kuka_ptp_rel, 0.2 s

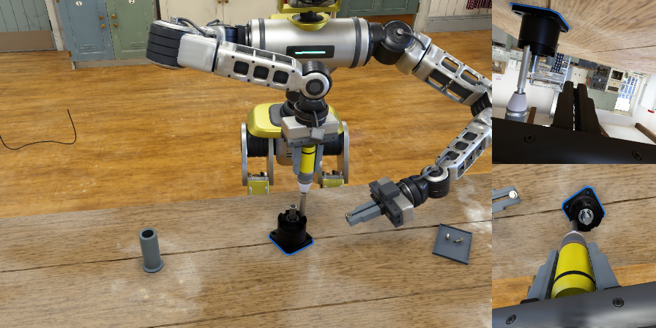R joints 111 21 -105 110 -73 77 72, 361 -34 965, -1 0 -100, 21 -98 0, 34. L joints 47 57 -78 106 -35 24 90, 419 69 861, 23 -93 -30, 97 25 -2, 4. Torso joints 381. Base. Camera 1177 -194 1535, -82 3 -57, 3 100 0

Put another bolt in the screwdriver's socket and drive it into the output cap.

R: GRIP(24.4)
L: PTP_REL {A1 -5.02, A2 -3.89, A3 4.47, A4 -1.96, A5 3.01, A6 0.18, A7 -6.21}
L: GRIP(0.3)
